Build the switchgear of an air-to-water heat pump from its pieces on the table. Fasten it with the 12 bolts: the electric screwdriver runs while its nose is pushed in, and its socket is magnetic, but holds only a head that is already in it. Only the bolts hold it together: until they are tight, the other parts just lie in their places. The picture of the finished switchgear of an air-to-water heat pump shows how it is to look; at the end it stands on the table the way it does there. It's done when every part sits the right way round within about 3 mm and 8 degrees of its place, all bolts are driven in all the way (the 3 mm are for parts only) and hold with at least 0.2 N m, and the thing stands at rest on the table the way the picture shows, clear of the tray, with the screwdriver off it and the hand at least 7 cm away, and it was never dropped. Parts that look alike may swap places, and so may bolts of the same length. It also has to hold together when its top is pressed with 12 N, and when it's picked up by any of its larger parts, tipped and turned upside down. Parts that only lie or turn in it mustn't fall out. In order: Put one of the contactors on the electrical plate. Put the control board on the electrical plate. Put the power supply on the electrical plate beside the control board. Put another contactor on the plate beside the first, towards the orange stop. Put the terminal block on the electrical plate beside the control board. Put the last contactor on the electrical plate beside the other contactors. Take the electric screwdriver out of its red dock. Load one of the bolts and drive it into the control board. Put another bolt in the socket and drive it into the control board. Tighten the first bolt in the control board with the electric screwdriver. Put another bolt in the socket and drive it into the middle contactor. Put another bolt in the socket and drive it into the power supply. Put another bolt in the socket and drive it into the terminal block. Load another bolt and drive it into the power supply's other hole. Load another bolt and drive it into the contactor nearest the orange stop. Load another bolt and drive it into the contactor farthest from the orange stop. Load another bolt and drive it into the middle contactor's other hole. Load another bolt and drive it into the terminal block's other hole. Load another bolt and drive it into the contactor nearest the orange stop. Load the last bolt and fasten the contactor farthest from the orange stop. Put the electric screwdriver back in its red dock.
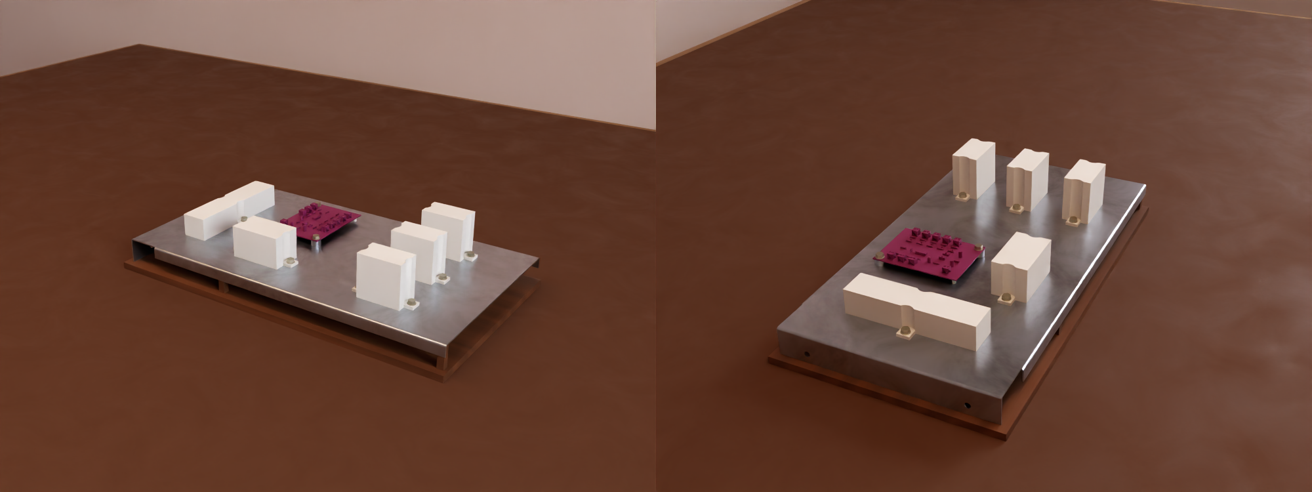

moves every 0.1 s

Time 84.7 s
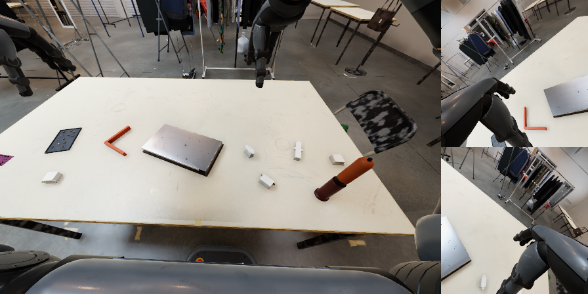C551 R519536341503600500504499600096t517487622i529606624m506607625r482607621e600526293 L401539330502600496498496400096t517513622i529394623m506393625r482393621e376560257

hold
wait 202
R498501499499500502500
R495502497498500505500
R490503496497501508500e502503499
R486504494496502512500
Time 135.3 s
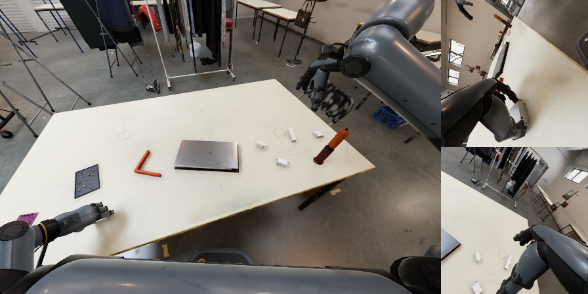C551 R567561354503600500504499600096t517487622i529606623m506607625r482607621e622557269 L382653288484592536418507444026t517483624i526424625m506456575r487460566e428608193

Lt500496500i500505500
Lt500496500i500505500
Lt500496500i500504500
Lt499500500i500501500
Lt500495499i500505499
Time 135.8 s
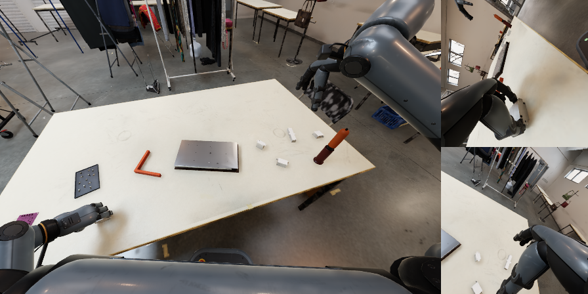C551 R567561354503600500504499600096t517487622i529606623m506607625r482607621e622557269 L382653288484592536418507444021t517479624i526429625m506456575r487460566e428608193

Lt501490498i499510498m500500497r500500497
Lt501487497i499512497
L499499500m500500497r500500497
L499495500t502487498i499512497m500500497r500500497
L499491500t502488498m500500497r500500497
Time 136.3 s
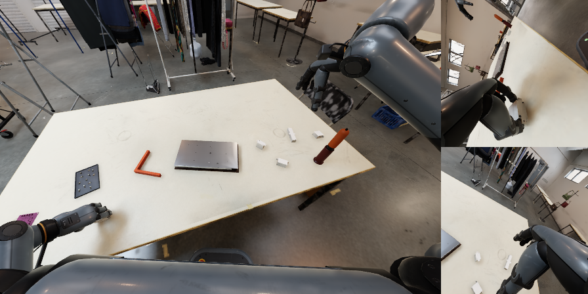C551 R567561354503600500504499600096t517487622i529606623m506607625r482607621e622557269 L382652288484592536418507444016t516476623i525432625m506456571r487459563e427608193

L499488499m500500497r500500497
L499486498m500500497r500500497
L500488499m500500497
L499491500t503488498m500500497r500499498
Lm500500497
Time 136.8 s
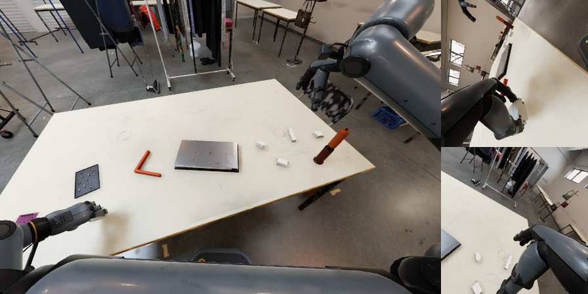C551 R567561354503600500504499600096t517487622i529606623m506607625r482607621e622557269 L381646287484592536418507444016t516476623i525431625m506456566r487459558e426607192

L500499500m500499498r500499499
Lr500499499
Li499513497r500499499
hold
hold
Lt502488497
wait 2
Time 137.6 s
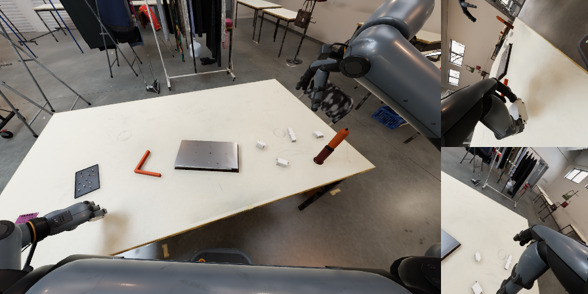C551 R567561354503600500504499600096t517487622i529606623m506607625r482607621e622557269 L381646287484592536418507444017t516476623i525432625m506455564r486457557e426607192

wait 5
Lt503488498
hold
hold
hold
hold
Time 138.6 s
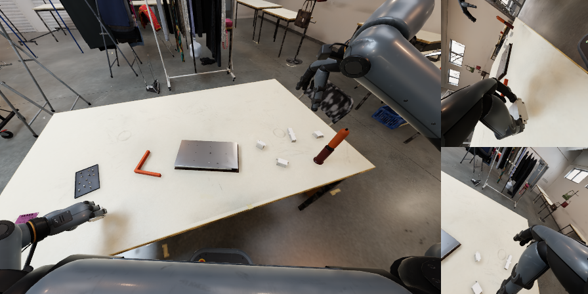C551 R567561354503600500504499600096t517487622i529606623m506607625r482607621e622557269 L381646287484592536418507444017t517476624i525432625m506455564r486457557e426607192

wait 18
Lt502488497
hold
hold
hold
hold
hold
hold
hold
hold
hold
hold
hold
hold
hold
Rm500487500r500495501
Rm500461491r502473499
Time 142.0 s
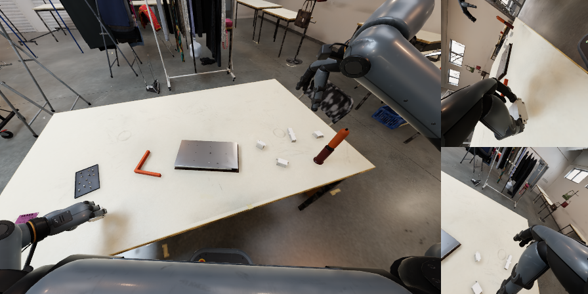C551 R567561354503600500504499600096t517487622i529606623m506598625r482603622e622557269 L381646287484592536418507444017t517476623i525432625m506455564r486457557e426607192

Ri500499500m500444469r505441478
Rm500455455r504443453
Rm500479463r502468454
Rm500495481r500492473
hold
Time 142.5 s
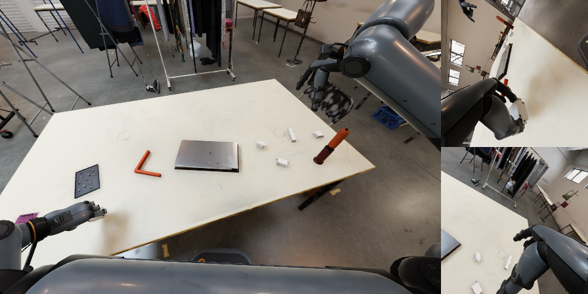C551 R567561354503600500504499600071t517487622i529605623m506544576r487540572e622557269 L381646287484592536418507444017t517476623i525432625m506455564r486457557e426607192

Rr500500494
hold
L502499501501500500500
L506497502502502500500
L513495506503504501500
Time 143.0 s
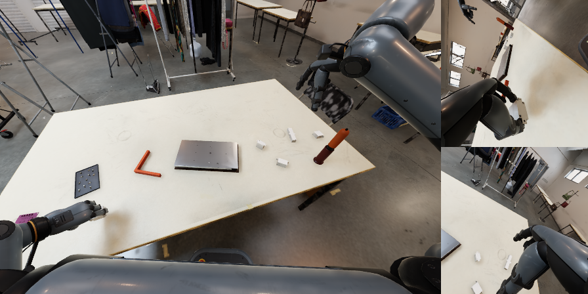C551 R567561354503600500504499600071t517487622i529605623m506544575r487540567e622557269 L383645288484591538417508445017t517476623i525432625m506455564r486457557e427607192

L522492511504507502500
L529489516505510503500
L535486519506513503500
L538484521508515503500
L539485520508515503500
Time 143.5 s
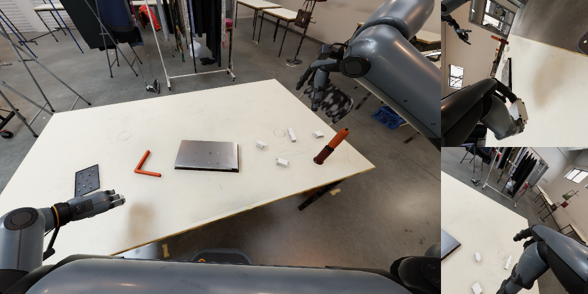C551 R567561354503600500504499600071t517487622i529605623m506544575r487540567e622557269 L400638299489585551406508466017t517476623i525432625m506455564r486457557e428608193

R498501500499501501500t500505501i499490501 L540486520508515503500
R494503500498503503500t500510502i499484502 L541485521508515503500
R488507500495507507500t500511501i499485501 L541483522508515503500
R481512500492511512500t500512500i499487500 L541482522508515503500e494508516
R480513499491511513500t500512500i499489500 L535484518507513502500i499513496
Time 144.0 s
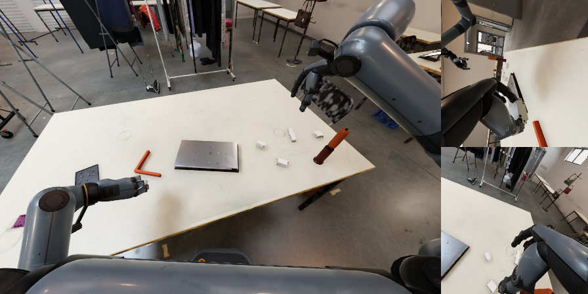C551 R561565355490599492515510598046t517502623i527584625m506544575r487540567e620559272 L423629312500577564400505494017t517476623i525432625m506455564r486457557e425611199

R485511499493508510500t500512500i499489500 L523490511505509501500e492503509
R490506499496506506500t500513500i499489500 L513494507504506501500e470486498
R492504498497505505500t500511500i500495500 L510495506503504501500e438459490
R491504499496505505500t500509500i500496500 L510496504502504501500e424440493
R491505500496505505500t500504499i499491498m500500499r500500499 L511498504502504500500i499512497e430434504
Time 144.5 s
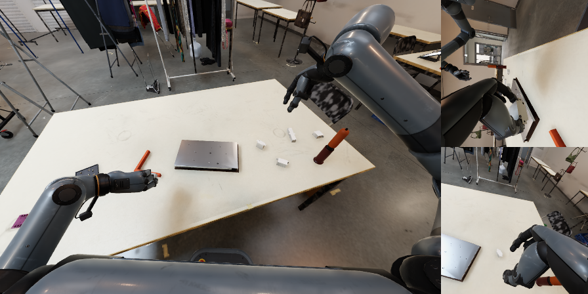C551 R555567355477596485525521595023t517519624i526572625m506544575r487540567e618562276 L431625317505573568400502505017t517477623i525432625m506455564r486457557e402597199

R492506500497504505500t501517497i498478494m500500497r500500497 L512497505502504500500e445439513
R493507500496505506500t502527492i498472489 L513496506502504500500e458445520
R486511499493509510500t500498501i501509502m500500501r500500501 L522492510505508501500t502488498e463450534
R476518498489514516500t499487503 L532489517507512502500e470465546
R471522498487517519500 L539486523508515503500
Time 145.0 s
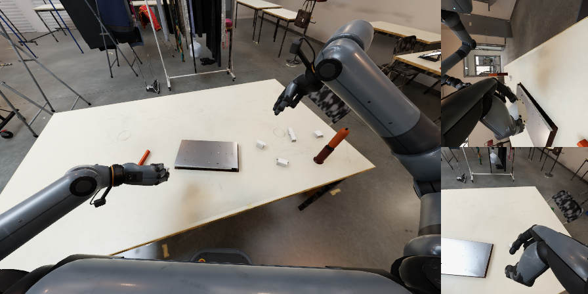C551 R546573355455587478535539585016t517524623i525569624m506544575r487540566e615567278 L444620324514568572402499520017t517476623i525432625m506455564r486457557e379569214

R470521497486518520500 L541484525508515503500
R471521496486518520500 L541483524509515503500
R471521495486518519500 L540483522509515503500
R469522494486518519500 L539483522509516503500
R468522493487518520500 L539482522508516503500
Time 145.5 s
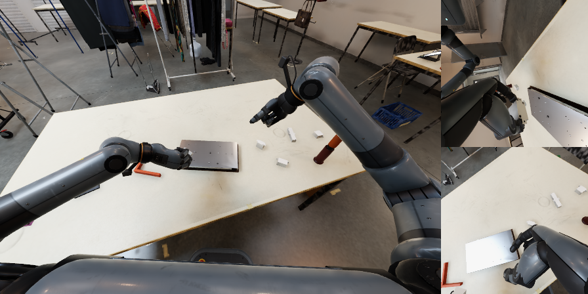C551 R530584354421558481539572557021t517520623i526571625m506544575r487540567e609580278 L467611337531557576412487546017t517476623i525432625m506455564r486457557e376573241

R467521494488517519500 L539482523508515503500
R467521495488515517500 L540482523508515503500
R468518496492510512500 L536483520507514503500
R470514496496505506500 L530486517506511503500
R475510497498502502500 L522490512504508502500
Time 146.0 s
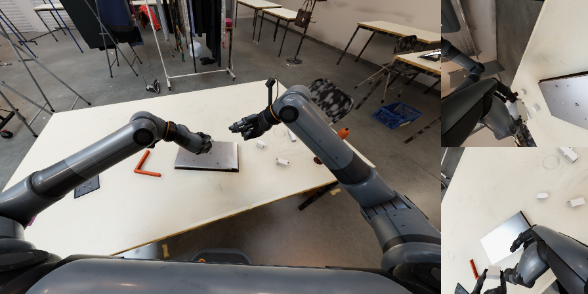C551 R514593352407536490530588538021t517520623i526571625m506544575r487540567e602593275 L487602348546550573426475563017t517476623i525432625m506455564r486457557e385581265

R482507498 L515494507503505501500
R490504499 L508497503502503500500
R497501499501500500500
hold
hold
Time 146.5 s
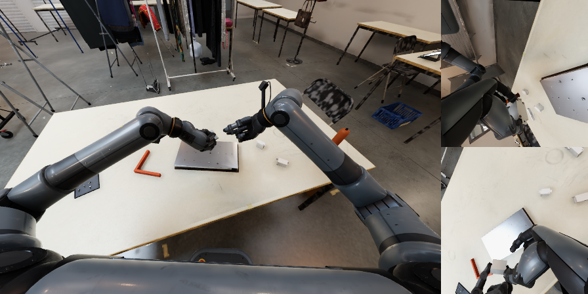C551 R510595351407536491530587538021t517520623i526571625m506544575r487540567e600594276 L490601350549549573429474565017t517476623i525432625m506455564r486457557e388582270

hold
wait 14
R496501500
R492503500
R486505501500499500500
R483507501
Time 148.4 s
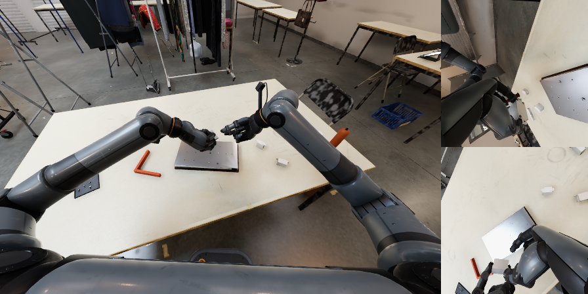C551 R507596352407536490530587538021t517520623i526571625m506544575r487540567e598595277 L490601350549549573429474565017t517476623i525432625m506455564r486457557e388582270

R483506501
R485504500501500500500
R488504499
R490504498
R491504498
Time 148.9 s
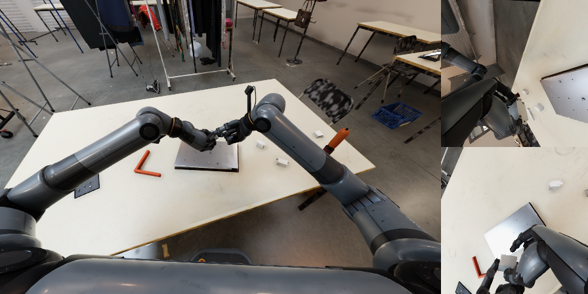C551 R500599352407536490530587539021t517520623i526571625m506544575r487540567e594596280 L490601350549549573429474565017t517476623i525432625m506455564r486457557e388582270

R492503499
R495501499
hold
hold
R500500500t500502500i500499500
Rt500505500i500496500
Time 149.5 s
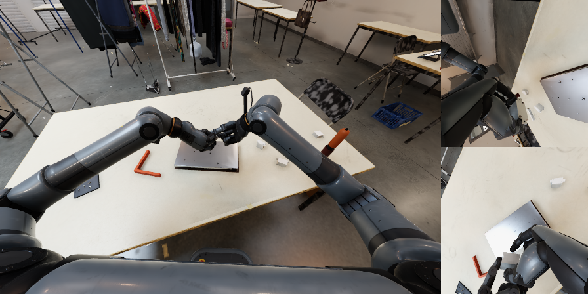C551 R497600351407536490530587539020t517521623i526571625m506544575r487540567e593596280 L490601350549549573429474565017t517476623i525432625m506455564r486457557e388582270

Rt500505500
Rt500505500i500496500
Rt500504500i500496500
Rt500504500i500496500
Rt500501500i500496500
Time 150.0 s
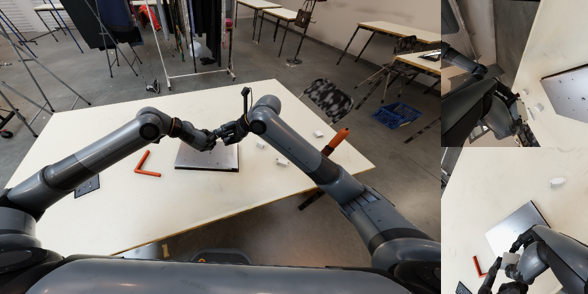C551 R497600351407536490530587539010t517527624i525565625m506544575r487540567e593596280 L490601350549549573429474565017t517476623i525432625m506455564r486457557e388582270

Rt500498500i500496500
hold
Rt501506499i500497499m500500499
Rt501511498i500492497m500500497r500500497
Rt501515497i499489496
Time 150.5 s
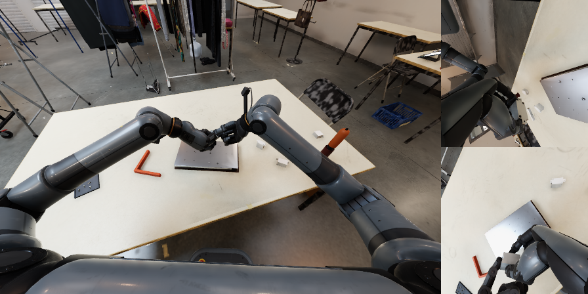C551 R497600351407536490530587539009t517528624i525562625m506544574r487540566e593596280 L490601350549549573429474565017t517476623i525432625m506455564r486457557e388582270

Rt501513497m500500497r500500497
Rt501513497i499488496m500500497r500500497 Li499513496
Rt502513497m500500497r500500497 Lt502490498i499512497
Rm500500497r500500497 Lt501495499i500505499
Rm500500497r500500497 Lt500501500i500499500
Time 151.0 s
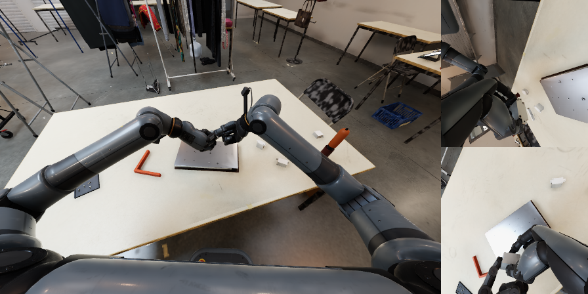C551 R497600351407536490530587539007t516529624i525561624m506544569r487540561e593596280 L490601350549549573429474565017t517476623i525432625m506455564r486457557e388582270

Rm500500497 Li500499500
Rm500500497r500501498 Lt500502500i500499500
Rm500500497r500501498 Lt500502500i500498500
Rm500501498 Lt500504500i500497500
Rr500501499 Lt500506500i501493500m500501505r500501504
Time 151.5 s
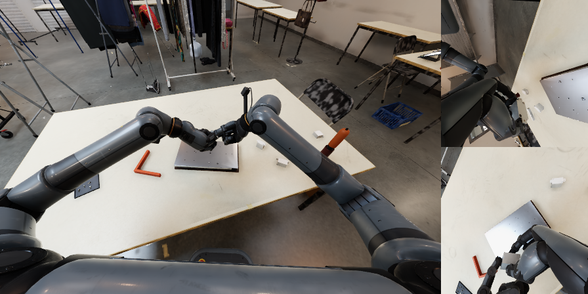C551 R497600351407536490530587539007t516529624i525562625m506545564r487541557e593596280 L490601350549549573429474565022t517480623i526428625m506455564r486457557e388582270

Lm500500506r500502506
Rr500501499 Li500497500m500500506r500502507
Lm500500506r500501505
L497497497r500500504
Rt503512497 L494494493m500501503
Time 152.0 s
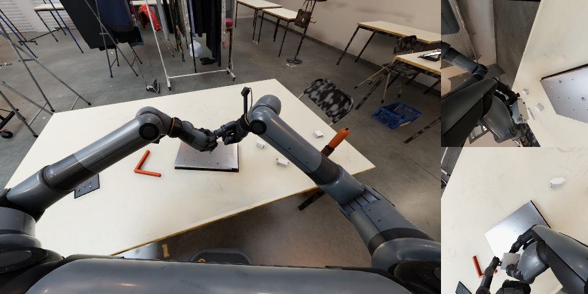C551 R497600351407536490530587539008t516529624i525562625m506545564r486542556e593596280 L489600349549549573429474565029t517484623i526423625m506456573r487460565e388582269

L490490487
L487488481m500500501
L487488482
Rt504512497 L490491486
L494494492
